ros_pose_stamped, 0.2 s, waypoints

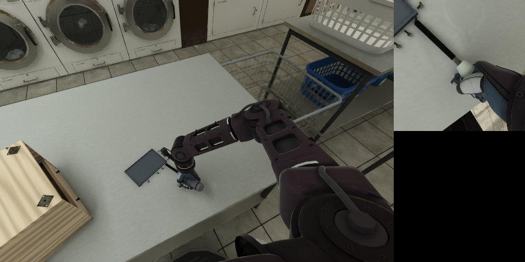R 372 -96 21, -43 58 -69, 13 -72 -68, 0, tips 30 53 86, 16 30 60, 4 28 60, -8 25 56, -18 24 55. Base. Head -26 51. Camera 119 -36 698, 56 -27 -78, -44 -90 0
pose: {position: {x: 0.3725, y: -0.0964, z: 0.0209}, orientation: {x: -0.908, y: -0.144, z: 0.184, w: 0.348}}
gripper: {position: 0.0000}
thumb: {thumb_x: 0.0296, thumb_y: 0.0531, thumb_z: 0.0862}
index: {index_x: 0.0164, index_y: 0.0297, index_z: 0.0599}
middle: {middle_x: 0.0043, middle_y: 0.0285, middle_z: 0.0597}
ring: {ring_x: -0.0075, ring_y: 0.0248, ring_z: 0.0557}
little: {little_x: -0.0181, little_y: 0.0237, little_z: 0.0548}
base: {forward: 0.0000, left: 0.0000, turn_left: 0.000}
head: {pan: -0.450, tilt: 0.897}

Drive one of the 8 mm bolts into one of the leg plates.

pose: {position: {x: 0.3722, y: -0.0966, z: 0.0225}, orientation: {x: -0.908, y: -0.144, z: 0.184, w: 0.348}}
thumb: {thumb_x: 0.0284, thumb_y: 0.0556, thumb_z: 0.0852}
index: {index_x: 0.0177, index_y: 0.0388, index_z: 0.0443}
middle: {middle_x: 0.0040, middle_y: 0.0365, middle_z: 0.0477}
ring: {ring_x: -0.0092, ring_y: 0.0359, ring_z: 0.0459}
little: {little_x: -0.0171, little_y: 0.0338, little_z: 0.0378}
base: {forward: 0.0000, left: -0.0002, turn_left: 0.000}
head: {pan: -0.448, tilt: 0.897}
